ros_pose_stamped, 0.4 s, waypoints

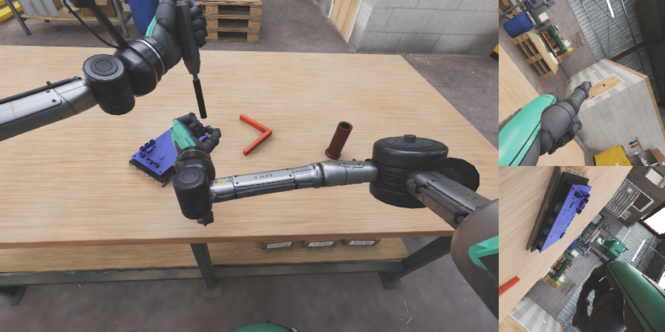R 553 -84 169, 70 -71 -10, 69 70 -16, 0, tips 18 40 106, 19 54 107, 7 45 63, -10 43 56, -22 42 51. L 596 -118 385, 12 -98 19, -99 -11 4, 0, tips 66 -95 80, 21 -43 79, 5 -39 76, -11 -38 73, -29 -46 75. Base. Head -18 42. Camera 140 -26 517, 61 -23 -76, -31 -95 4
right_pose: {position: {x: 0.5526, y: -0.0839, z: 0.1693}, orientation: {x: 0.232, y: 0.704, z: -0.309, w: 0.596}}
right_gripper: {position: 0.0000}
right_thumb: {thumb_x: 0.0180, thumb_y: 0.0403, thumb_z: 0.1057}
right_index: {index_x: 0.0191, index_y: 0.0543, index_z: 0.1071}
right_middle: {middle_x: 0.0066, middle_y: 0.0449, middle_z: 0.0628}
right_ring: {ring_x: -0.0099, ring_y: 0.0425, ring_z: 0.0560}
right_little: {little_x: -0.0217, little_y: 0.0416, little_z: 0.0510}
left_pose: {position: {x: 0.5962, y: -0.1182, z: 0.3853}, orientation: {x: 0.484, y: -0.414, z: 0.567, w: 0.522}}
left_gripper: {position: 0.0000}
left_thumb: {thumb_x: 0.0663, thumb_y: -0.0950, thumb_z: 0.0795}
left_index: {index_x: 0.0214, index_y: -0.0433, index_z: 0.0791}
left_middle: {middle_x: 0.0048, middle_y: -0.0390, middle_z: 0.0756}
left_ring: {ring_x: -0.0114, ring_y: -0.0375, ring_z: 0.0732}
left_little: {little_x: -0.0288, little_y: -0.0458, little_z: 0.0755}
base: {forward: 0.0000, left: 0.0000, turn_left: 0.000}
head: {pan: -0.316, tilt: 0.732}

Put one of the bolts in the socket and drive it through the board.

right_pose: {position: {x: 0.5548, y: -0.0784, z: 0.1705}, orientation: {x: 0.225, y: 0.707, z: -0.315, w: 0.592}}
right_thumb: {thumb_x: 0.0192, thumb_y: 0.0523, thumb_z: 0.0987}
right_index: {index_x: 0.0221, index_y: 0.0413, index_z: 0.0980}
right_middle: {middle_x: 0.0066, middle_y: 0.0441, middle_z: 0.0634}
right_ring: {ring_x: -0.0101, ring_y: 0.0421, ring_z: 0.0562}
right_little: {little_x: -0.0214, little_y: 0.0413, little_z: 0.0514}
left_pose: {position: {x: 0.5946, y: -0.1204, z: 0.3833}, orientation: {x: 0.486, y: -0.415, z: 0.566, w: 0.521}}
left_gripper: {position: 0.0002}
left_thumb: {thumb_x: 0.0648, thumb_y: -0.0952, thumb_z: 0.0799}
left_index: {index_x: 0.0215, index_y: -0.0440, index_z: 0.0764}
left_middle: {middle_x: 0.0049, middle_y: -0.0403, middle_z: 0.0716}
left_ring: {ring_x: -0.0114, ring_y: -0.0377, ring_z: 0.0694}
left_little: {little_x: -0.0289, little_y: -0.0459, little_z: 0.0747}
